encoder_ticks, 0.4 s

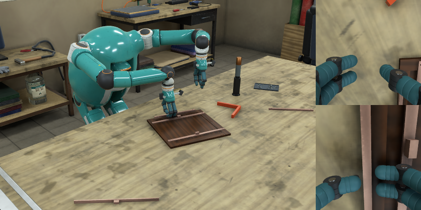R joints 104 36 -70 85 -99 88 -90, 535 -7 12, 1 3 -100, 94 -33 0, 16, tips 0 -17 129, 12 16 131, -12 16 131. L joints 104 70 -61 98 -86 97 25, 540 232 123, 0 0 -100, 89 -46 0, 28, tips 0 23 145, 12 -22 147, -12 -22 146. Torso joints 363. Base. Camera 1701 -1177 813, -67 62 -41, 69 73 -1
3235,2462,1255,3021,923,3053,1027,16,0,-17,129,12,16,131,-12,16,131,3226,2844,1359,3160,1065,3155,2331,28,0,23,145,12,-22,147,-12,-22,146,363,0,0,2048

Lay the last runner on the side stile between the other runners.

3271,2464,1269,3018,951,3093,1030,21,0,-20,130,12,19,131,-12,19,131,3226,2844,1358,3160,1064,3155,2332,28,0,23,145,12,-22,147,-12,-22,146,363,0,0,2048
